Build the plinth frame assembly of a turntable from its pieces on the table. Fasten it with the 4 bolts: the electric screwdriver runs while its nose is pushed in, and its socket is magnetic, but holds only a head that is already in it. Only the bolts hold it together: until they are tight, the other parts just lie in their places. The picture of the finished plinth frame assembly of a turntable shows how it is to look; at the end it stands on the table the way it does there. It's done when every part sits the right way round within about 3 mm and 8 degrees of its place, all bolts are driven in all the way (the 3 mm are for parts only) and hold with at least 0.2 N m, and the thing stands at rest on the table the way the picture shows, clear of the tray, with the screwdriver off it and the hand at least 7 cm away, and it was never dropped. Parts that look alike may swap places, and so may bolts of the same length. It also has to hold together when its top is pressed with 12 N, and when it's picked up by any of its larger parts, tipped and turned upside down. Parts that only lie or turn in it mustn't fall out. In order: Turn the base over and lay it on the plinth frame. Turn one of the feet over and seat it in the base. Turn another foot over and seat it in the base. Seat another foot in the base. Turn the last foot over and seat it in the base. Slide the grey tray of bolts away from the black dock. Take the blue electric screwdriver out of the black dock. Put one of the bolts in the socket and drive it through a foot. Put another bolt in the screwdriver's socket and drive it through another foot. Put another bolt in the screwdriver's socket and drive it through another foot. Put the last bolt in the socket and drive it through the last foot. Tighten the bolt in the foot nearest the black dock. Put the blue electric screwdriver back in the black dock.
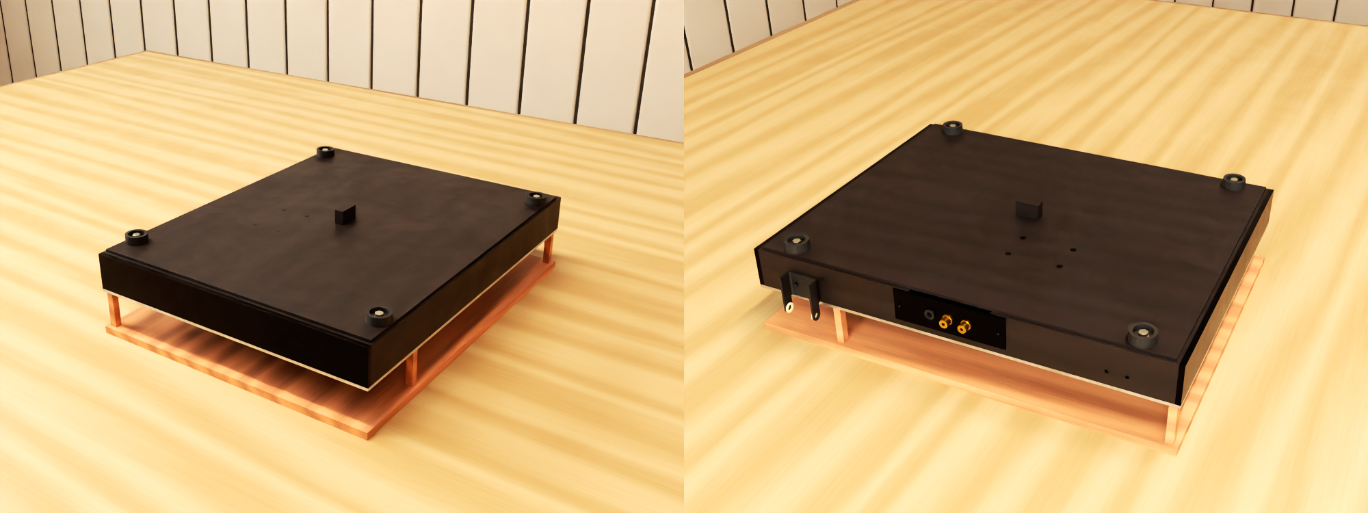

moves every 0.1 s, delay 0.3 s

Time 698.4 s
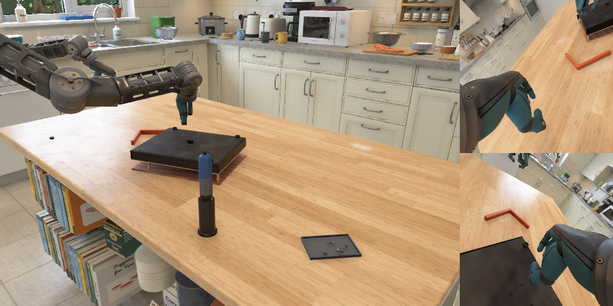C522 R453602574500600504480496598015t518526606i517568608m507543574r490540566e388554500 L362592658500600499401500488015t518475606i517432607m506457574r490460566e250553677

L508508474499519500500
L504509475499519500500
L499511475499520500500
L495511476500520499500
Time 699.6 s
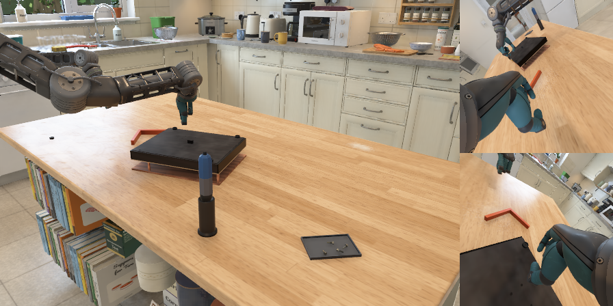C522 R453601575500600504480496598015t518526606i517568608m507543574r490540566e388554500 L365603629501600498422502563015t518475606i517432607m506457574r490460566e261557674

L463510482500519500500
L460508482499519500500
L457507482499520500500
L455507482500520500500
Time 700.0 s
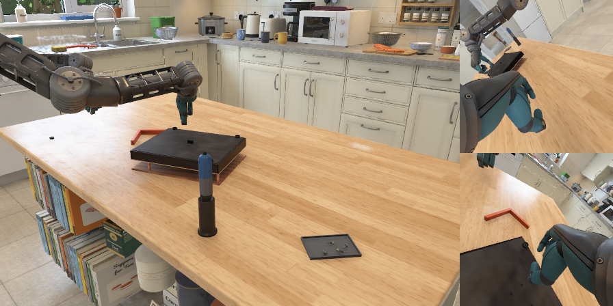C522 R453602574500600504480496598015t518526606i517568608m507543574r490540566e388554500 L351607620501600498446502584015t518475606i517432607m506457574r490460566e257557674

L457510483500519500500
L461514483500517500500
L468517486500514501500
L477517490500510501500
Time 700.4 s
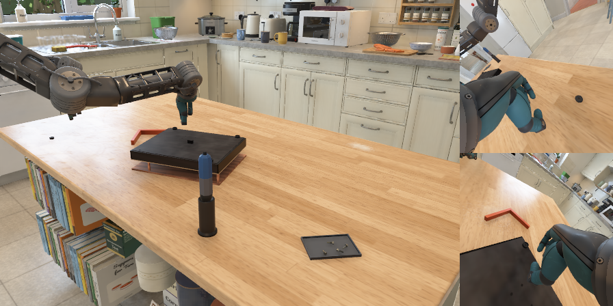C522 R453602574500600504480496598015t518526606i517568608m507543574r490540566e388554500 L334610613501600497471503596015t518475606i517432607m506457574r490460566e249556675

L487515495500506500500
L495512497
L499508498
hold
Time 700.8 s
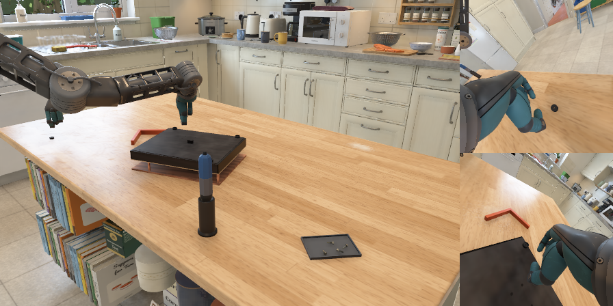C522 R453602574500600504480496598015t518526606i517568608m507543574r490540566e388554500 L321616607500600497491503600015t518475606i517432607m506457574r490460566e244557674

L500501500
hold
hold
hold
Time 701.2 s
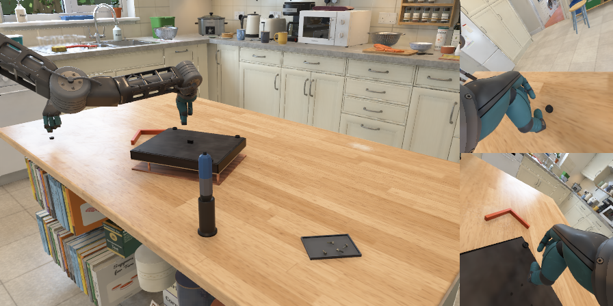C522 R453602574500600504480496598015t518526606i517568608m507543574r490540566e388554500 L319620606500600497493503600015t518475606i517432607m506457574r490460566e244558674

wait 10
L499501501
L498503501
L497504501
L497505500
L497506500
L497506500
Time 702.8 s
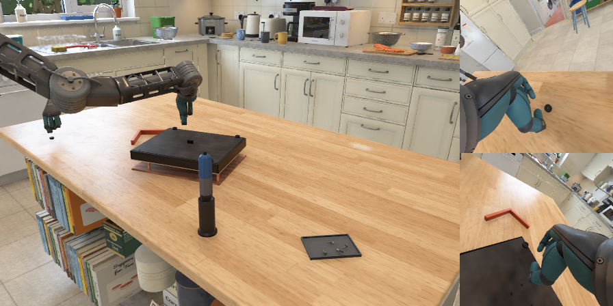C522 R453602574500600504480496598015t518526606i517568608m507543574r490540566e388554500 L319620606500600497493503600015t518475606i517432607m506457574r490460566e243558674

L497505501
L497505501
L498505500
L498506500
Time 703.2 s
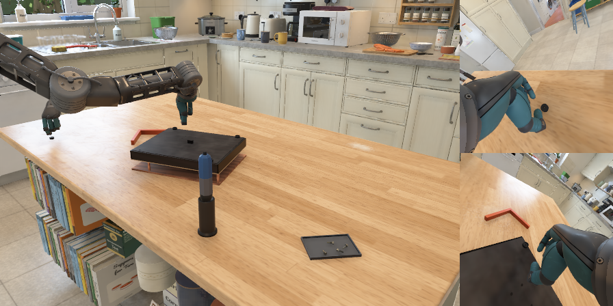C522 R453602574500600504480496598015t518526606i517568608m507543574r490540566e388554500 L318623606500600497493503600015t518475606i517432607m506457574r490460566e242558673

L498505500
L498505501
L499504501
L500504500
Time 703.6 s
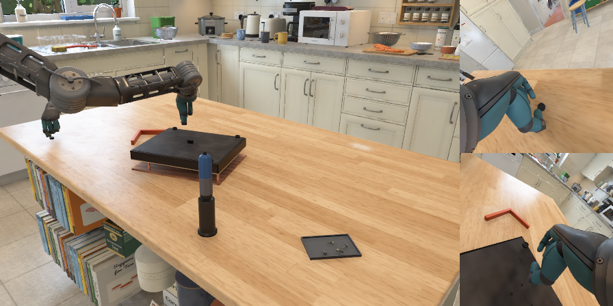C522 R453602574500600504480496598015t518526606i517568608m507543574r490540566e388554500 L317625607500600497493503600015t518475606i517432607m506457574r490460566e242558673

L500503499
L499503500
L499503500
L500503501
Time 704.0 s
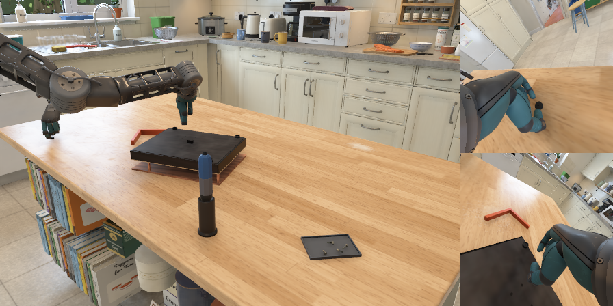C522 R453602574500600504480496598015t518526606i517568608m507543574r490540566e388554500 L316626607500600497493503600015t518475606i517432607m506457574r490460566e241558673

L500503500
L500503500
L500503499
L500503500
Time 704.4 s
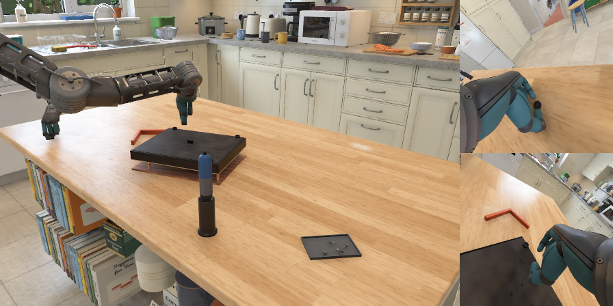C522 R453602574500600504480496598015t518526606i517568608m507543574r490540566e388554500 L316628607500600497493503600015t518475606i517432607m506457574r490460566e241559673

L501503500
L500500500t499500501
hold
hold
